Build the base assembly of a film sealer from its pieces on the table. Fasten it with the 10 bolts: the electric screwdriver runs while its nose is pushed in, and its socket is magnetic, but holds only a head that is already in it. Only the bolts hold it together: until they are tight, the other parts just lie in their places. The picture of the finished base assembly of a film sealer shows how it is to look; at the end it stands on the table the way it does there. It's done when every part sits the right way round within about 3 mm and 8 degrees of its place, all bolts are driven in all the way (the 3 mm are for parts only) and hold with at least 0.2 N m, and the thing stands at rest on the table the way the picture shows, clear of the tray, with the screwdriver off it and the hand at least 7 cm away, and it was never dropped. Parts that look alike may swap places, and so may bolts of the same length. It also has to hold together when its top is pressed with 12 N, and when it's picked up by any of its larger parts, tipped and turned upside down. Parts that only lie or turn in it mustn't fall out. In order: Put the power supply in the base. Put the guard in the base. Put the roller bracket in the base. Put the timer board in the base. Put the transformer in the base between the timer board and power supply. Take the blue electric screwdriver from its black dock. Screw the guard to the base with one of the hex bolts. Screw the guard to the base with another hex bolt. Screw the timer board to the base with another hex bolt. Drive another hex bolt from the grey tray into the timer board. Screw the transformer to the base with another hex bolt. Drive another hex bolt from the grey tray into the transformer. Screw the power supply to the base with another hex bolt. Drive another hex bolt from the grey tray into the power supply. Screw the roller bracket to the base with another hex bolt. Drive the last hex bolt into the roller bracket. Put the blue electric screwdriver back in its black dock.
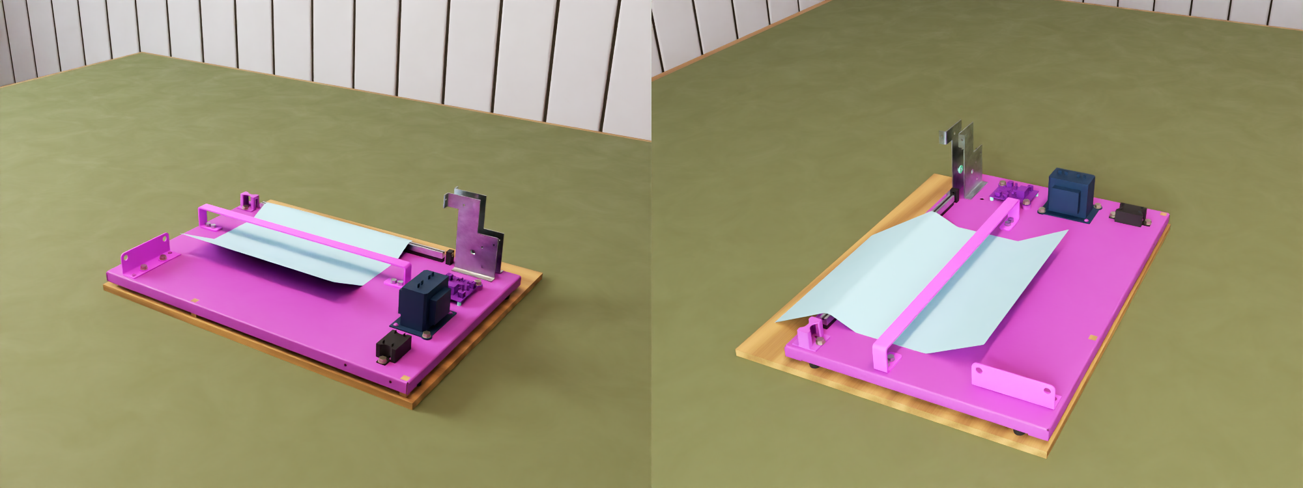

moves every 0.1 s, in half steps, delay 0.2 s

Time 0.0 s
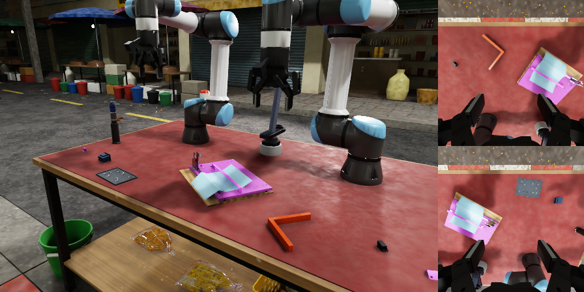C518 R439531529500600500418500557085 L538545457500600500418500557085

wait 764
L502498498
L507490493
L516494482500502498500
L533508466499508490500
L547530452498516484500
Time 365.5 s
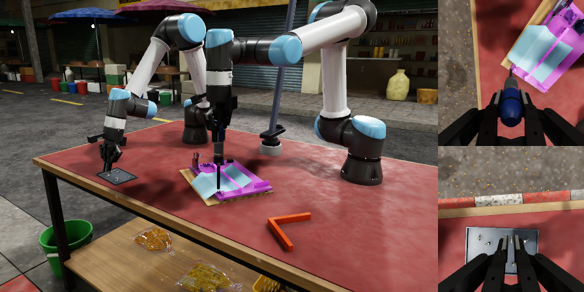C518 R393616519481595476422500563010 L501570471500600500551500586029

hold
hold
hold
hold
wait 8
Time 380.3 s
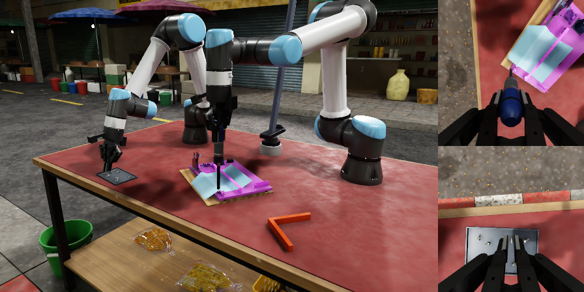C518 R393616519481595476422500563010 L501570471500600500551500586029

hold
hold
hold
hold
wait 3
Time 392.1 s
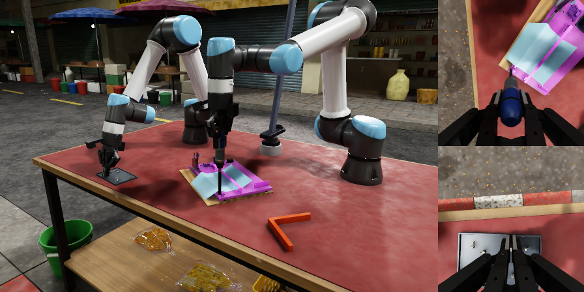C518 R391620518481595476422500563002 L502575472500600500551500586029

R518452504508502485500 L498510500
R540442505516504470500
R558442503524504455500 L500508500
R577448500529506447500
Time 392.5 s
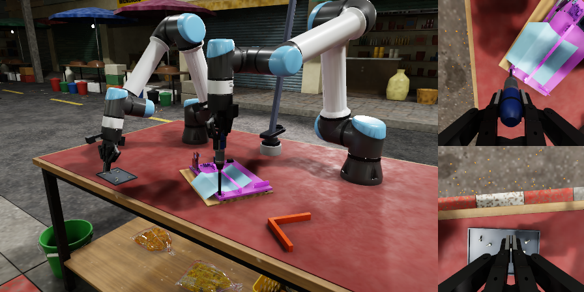C518 R393614518486597479423503563002 L502576472500600500551500586029

R587464497533510444500
R592472492537512444500
R594476492539514445500
R596482492543514447500 L498506500
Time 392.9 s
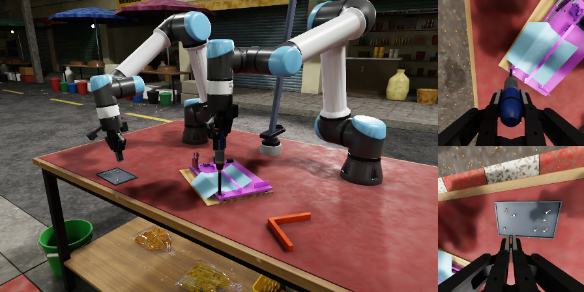C518 R409604519520598498430516569002 L502577472500600500551500586029

R598488492547514448500
R598494492549516450500
R594498492548518454500
R583504497545514461500 L500508500
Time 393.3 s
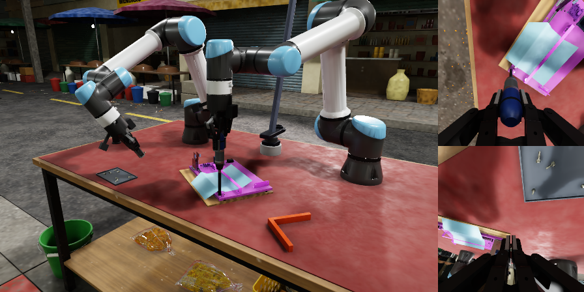C518 R429599517556580522444516582002 L502577472501600500551500586029

R568510501538512469500
R548512502523508481500
R526512503
R512506504
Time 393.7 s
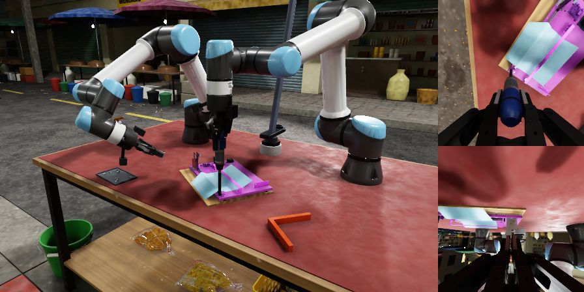C518 R447600516577552536457502590002 L502577472500600500551500586029

hold
R500500500
hold
hold
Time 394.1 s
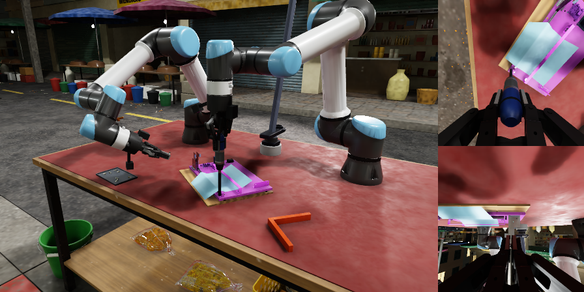C518 R451601517579549537458500591002 L502577472500600500551500586029

L500508500
hold
hold
hold
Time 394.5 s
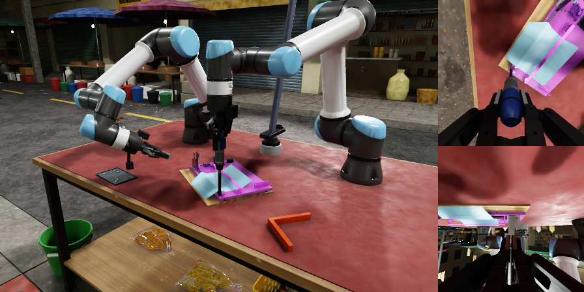C518 R451601517579548537458500591002 L502577472500600500551500586029

hold
hold
hold
L500508500
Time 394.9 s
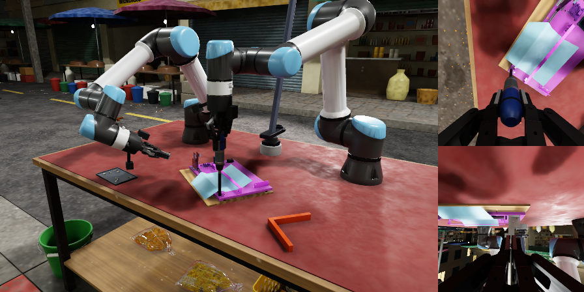C518 R451601517579548537458500591002 L502577472500600500551500586029

hold
hold
hold
hold
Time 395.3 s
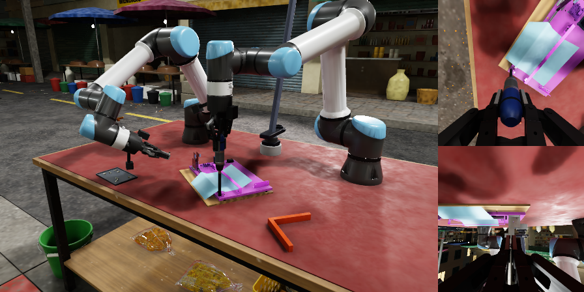C518 R451601517579548537458500591002 L502577472500600500551500586029

hold
hold
hold
hold
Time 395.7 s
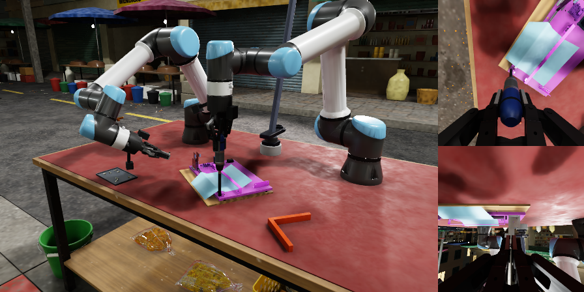C518 R451601517579548537458500591002 L502577472500600500551500586029

hold
L500506502
L500508502
hold
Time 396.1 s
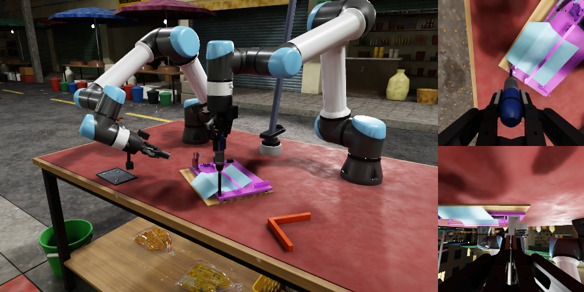C518 R451601517579548537458500591002 L502577472500600500551500586029

hold
hold
hold
hold
